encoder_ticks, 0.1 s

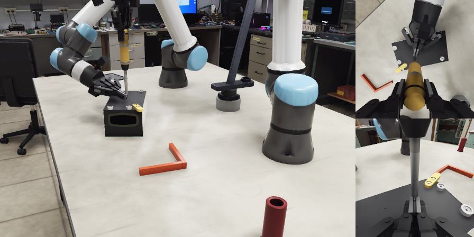R joints 12 30 99 79 34 34, 456 9 121, -60 71 -36, 77 64 0, 2. L joints 32 5 88 93 90 -5, 440 28 328, 0 0 -100, -60 -80 0, 30. Camera 755 1112 471, -40 -84 -36, -91 42 1
2188,2390,3175,2952,2434,2439,2,2409,2106,3044,3102,3074,1990,30

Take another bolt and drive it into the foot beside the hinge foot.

2187,2391,3174,2948,2434,2436,0,2410,2103,3049,3110,3074,1961,0
